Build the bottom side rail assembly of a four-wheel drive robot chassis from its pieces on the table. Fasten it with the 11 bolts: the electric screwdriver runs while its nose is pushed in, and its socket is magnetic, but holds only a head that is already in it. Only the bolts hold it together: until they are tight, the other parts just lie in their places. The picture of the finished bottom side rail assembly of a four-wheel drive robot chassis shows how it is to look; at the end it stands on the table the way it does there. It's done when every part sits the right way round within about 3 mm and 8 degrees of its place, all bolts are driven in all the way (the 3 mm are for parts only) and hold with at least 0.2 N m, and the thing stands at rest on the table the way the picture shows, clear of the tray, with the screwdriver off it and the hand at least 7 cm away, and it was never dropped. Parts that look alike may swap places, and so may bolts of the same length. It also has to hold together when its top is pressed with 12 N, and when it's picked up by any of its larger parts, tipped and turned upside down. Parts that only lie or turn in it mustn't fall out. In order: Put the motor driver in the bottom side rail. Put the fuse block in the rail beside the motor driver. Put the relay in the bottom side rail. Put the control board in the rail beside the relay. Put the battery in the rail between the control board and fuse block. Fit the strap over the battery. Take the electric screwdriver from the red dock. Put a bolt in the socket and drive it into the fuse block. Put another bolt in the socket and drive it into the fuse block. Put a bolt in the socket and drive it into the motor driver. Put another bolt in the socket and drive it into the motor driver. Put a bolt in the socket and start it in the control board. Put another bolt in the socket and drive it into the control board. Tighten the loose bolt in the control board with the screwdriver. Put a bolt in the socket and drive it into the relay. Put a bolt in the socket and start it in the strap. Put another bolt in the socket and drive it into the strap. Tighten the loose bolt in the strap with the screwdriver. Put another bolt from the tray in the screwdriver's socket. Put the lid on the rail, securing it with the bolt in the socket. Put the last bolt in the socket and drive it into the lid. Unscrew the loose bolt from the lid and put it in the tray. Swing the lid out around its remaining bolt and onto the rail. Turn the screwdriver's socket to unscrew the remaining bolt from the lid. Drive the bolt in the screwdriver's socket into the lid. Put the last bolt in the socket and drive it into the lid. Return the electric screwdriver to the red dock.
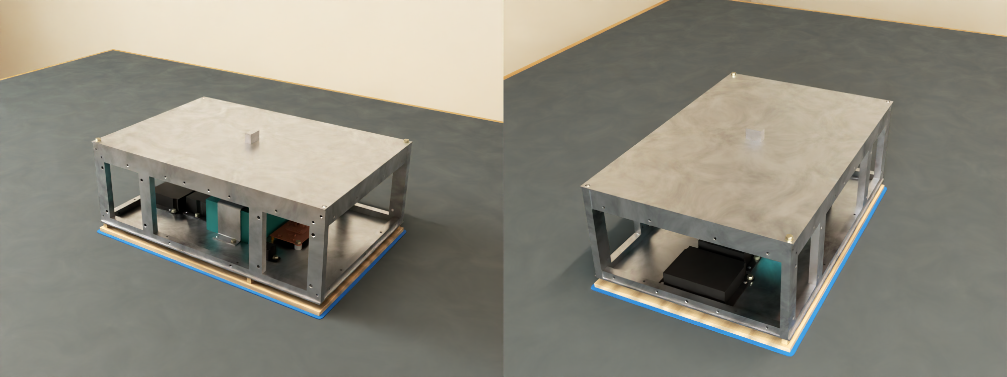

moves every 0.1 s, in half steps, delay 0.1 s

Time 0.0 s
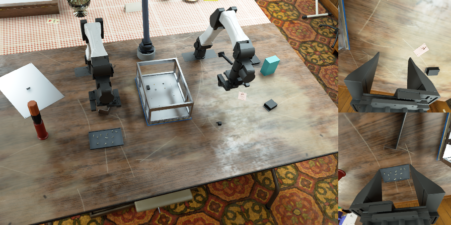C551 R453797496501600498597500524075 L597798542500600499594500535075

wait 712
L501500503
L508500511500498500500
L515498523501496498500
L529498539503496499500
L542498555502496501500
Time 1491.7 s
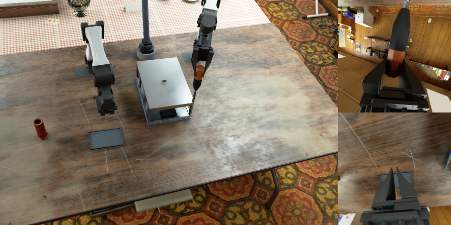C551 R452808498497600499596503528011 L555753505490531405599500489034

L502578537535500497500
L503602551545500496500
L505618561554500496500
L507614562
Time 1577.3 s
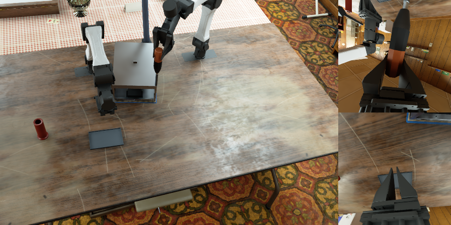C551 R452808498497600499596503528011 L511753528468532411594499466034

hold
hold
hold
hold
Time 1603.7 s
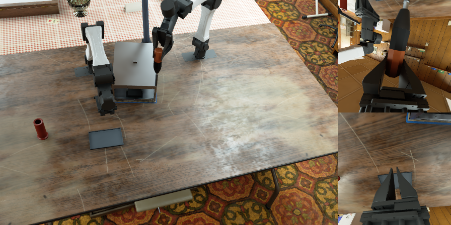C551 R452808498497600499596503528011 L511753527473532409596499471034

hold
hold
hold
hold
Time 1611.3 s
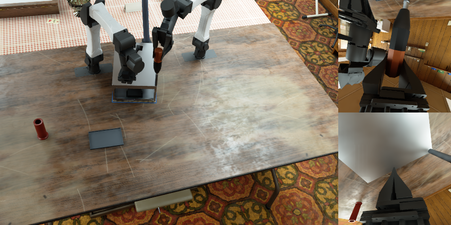C551 R483791530511599498597489479000 L511753527473532409596499471034

hold
hold
hold
hold
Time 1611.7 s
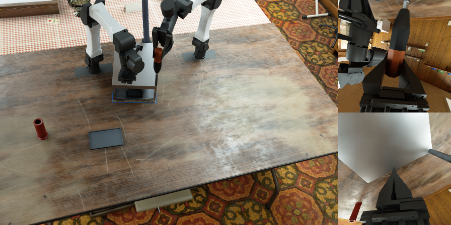C551 R483791530511599498597489479000 L511753527473532409596499471034

hold
R502500501
R501504503 L486386470
R499508502
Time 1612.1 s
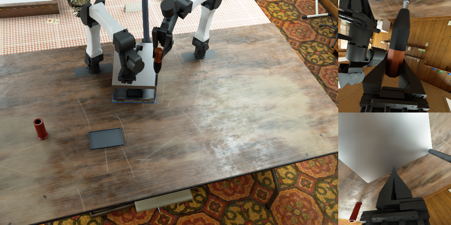C551 R483791530511599498597489479000 L511753527473532409596499471034

R498508504
R500508504
R500508504498502499500
R501510503
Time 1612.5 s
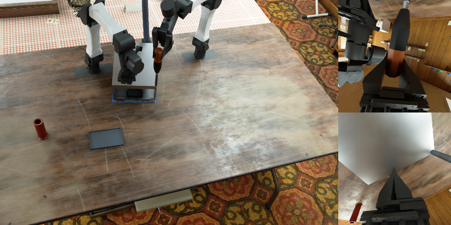C551 R483793530511599498597489478000 L511753527473532409596499471034

R499510502
R499510502
R499508502
hold
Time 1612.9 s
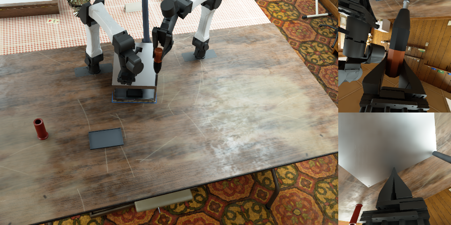C551 R483795531512599497597488478000 L511753527473532409596499471034

R500504500
R499504497
R497504496
R495504497499500502500
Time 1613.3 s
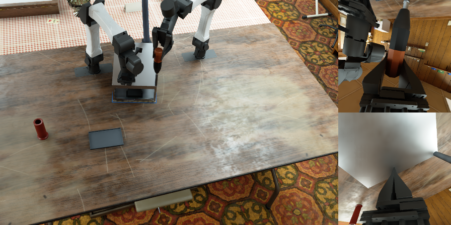C551 R483795531512599497597488478000 L511753527473532409596499471034

R495504497498500504500
R495504497497500505500
R493504496
R491504495498500504500
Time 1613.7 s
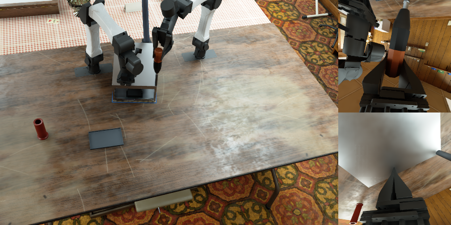C551 R482796530510599496597490478000 L511753527473532409596499471034

R492506498498498504500
R490508497497498505500
R489508495496498507500
R487510494
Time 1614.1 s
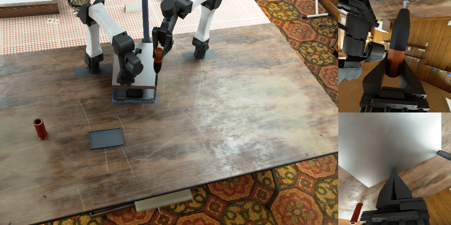C551 R482796530510599495597489478000 L511753527473532409596499471034

hold
R487508494497498510500
hold
hold
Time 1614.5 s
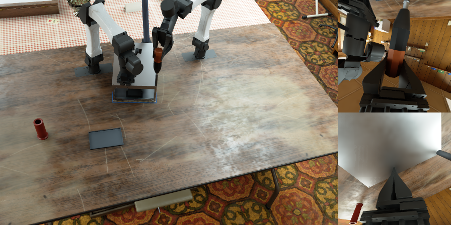C551 R482796530510599496597490478000 L511753527473532409596499471034

hold
hold
hold
hold
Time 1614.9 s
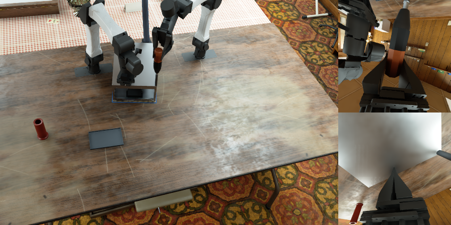C551 R482796530510599496597490478000 L511753527473532409596499471034

hold
hold
hold
hold
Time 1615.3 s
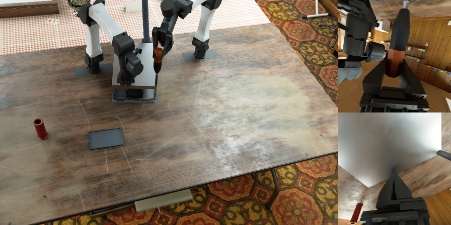C551 R482796530510599496597490478000 L511753527473532409596499471034

hold
hold
hold
hold
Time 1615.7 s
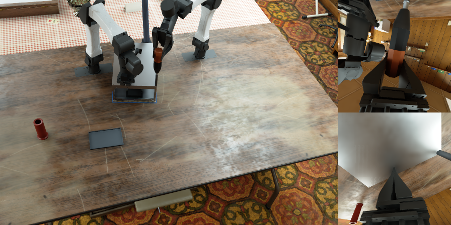C551 R482796530510599496597490478000 L511753527473532409596499471034

hold
hold
hold
hold
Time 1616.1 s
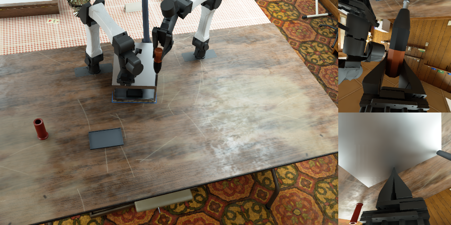C551 R482796530510599496597490478000 L511753527473532409596499471034

hold
hold
hold
hold
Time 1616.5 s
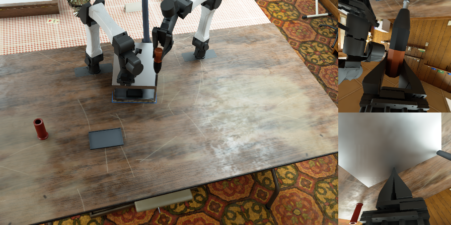C551 R482796530510599496597490478000 L511753527473532409596499471034

hold
hold
hold
hold
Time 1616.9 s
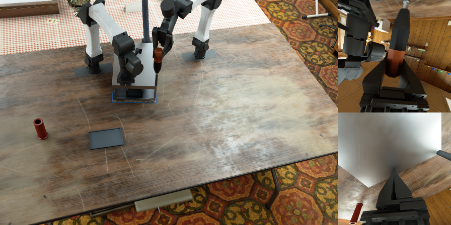C551 R482796530510599496597490478000 L511753527473532409596499471034

hold
hold
hold
hold
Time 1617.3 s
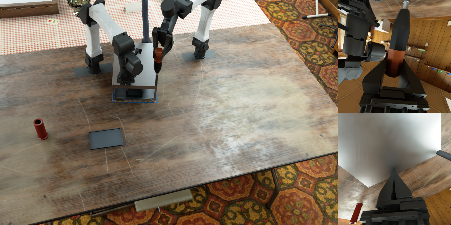C551 R482796530510599496597490478000 L511753527473532409596499471034

hold
hold
hold
hold
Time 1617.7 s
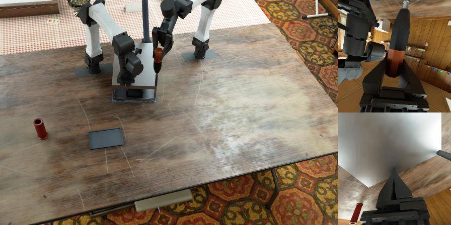C551 R482796530510599496597490478000 L511753527473532409596499471034

hold
hold
hold
hold
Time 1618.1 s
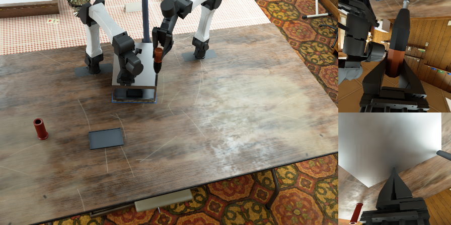C551 R482796530510599496597490478000 L511753527473532409596499471034

hold
hold
hold
hold
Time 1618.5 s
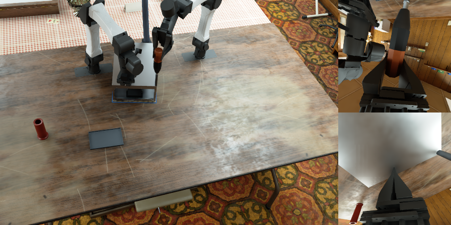C551 R482796530510599496597490478000 L511753527473532409596499471034

hold
hold
hold
hold
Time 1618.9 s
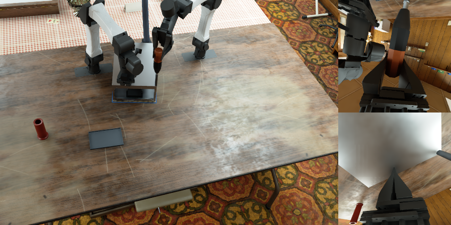C551 R482796530510599496597490478000 L511753527473532409596499471034

hold
hold
hold
hold
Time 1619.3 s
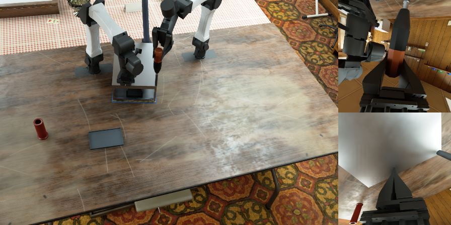C551 R482796530510599496597490478000 L511753527473532409596499471034

hold
hold
hold
R486510493
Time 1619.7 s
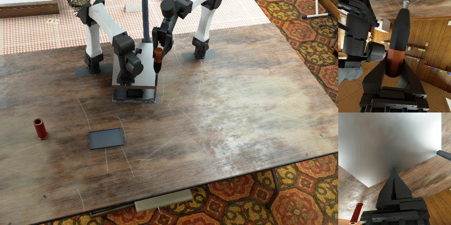C551 R482796530510599496597490478000 L511753527473532409596499471034

R483512494
R483514494495500511500
R483516494
R482516491
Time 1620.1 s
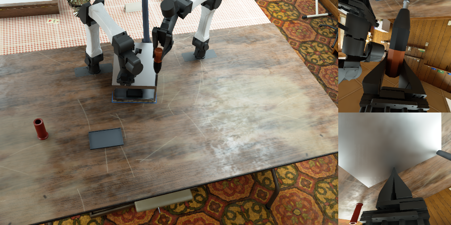C551 R482796530510599495597489478000 L511753527473532409596499471034

hold
hold
hold
hold
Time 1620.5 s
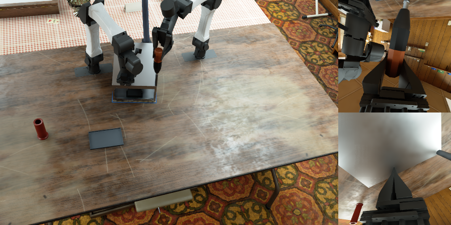C551 R482796530510599495597489478000 L511753527473532409596499471034

hold
hold
hold
hold
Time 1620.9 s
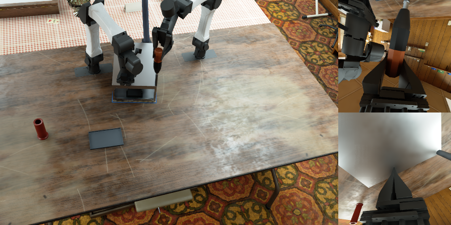C551 R482796530510599495597489478000 L511753527473532409596499471034

hold
hold
L484384470
L483382471457496532500
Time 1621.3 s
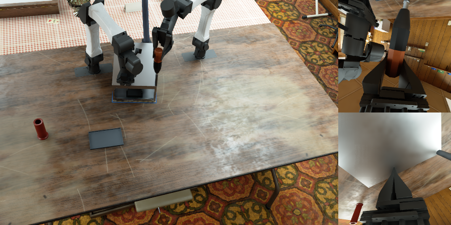C551 R482796530510599495597489478000 L511753527473532409596499471034

L481376470
L484374470456496534500
L485368468455494536500
L482366469452496537500
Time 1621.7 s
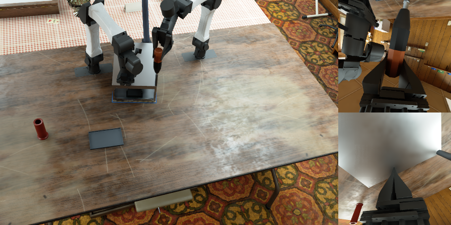C551 R482796530510599495597489478000 L511753527473533409596499471034

L484362470
L482360469450496537500
L483356467449494539500
L484354465
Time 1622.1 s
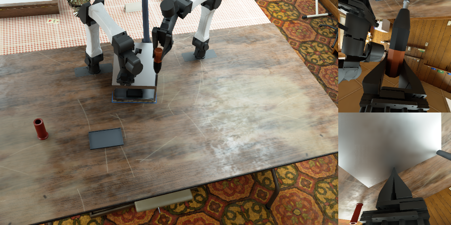C551 R482796530510599495597489478000 L511753527473533409596499471034

L486350466448494541500
L484346465445496542500
hold
hold
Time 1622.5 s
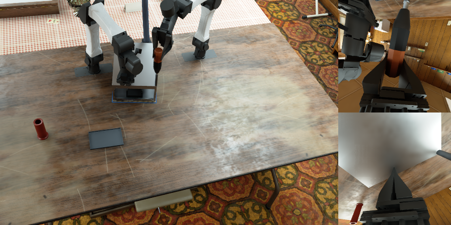C551 R482796530510599495597489478000 L511753527473533409596499471034

hold
hold
hold
hold
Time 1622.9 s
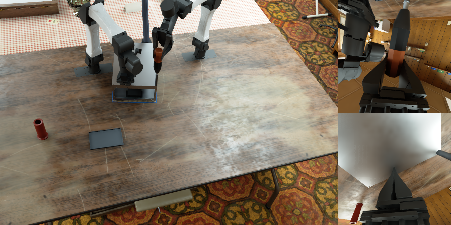C551 R482796530510599495597489478000 L511753527473532409596499471034

hold
hold
hold
hold
